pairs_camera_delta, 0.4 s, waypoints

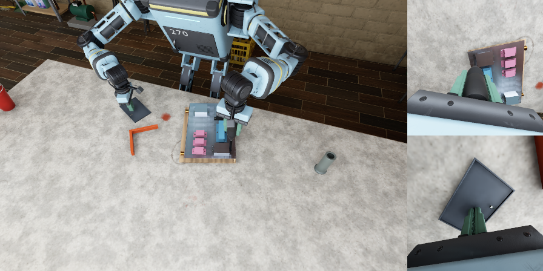R -359 -138 1159, 5 59 80, 0 81 -59, 3. L 106 -22 853, 3 60 80, -89 -34 30, 37. Base. Camera 857, -3 -59 -81

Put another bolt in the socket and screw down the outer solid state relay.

R: position x=+0 y=+2 z=+1 rotation rx=+0.0 ry=-0.3 rz=-0.4 grip=-3 | L: position x=+0 y=+2 z=+3 rotation rx=+0.2 ry=+0.4 rz=+0.5 grip=-10 | base forward=+0 left=+0 turn_left=+0.0
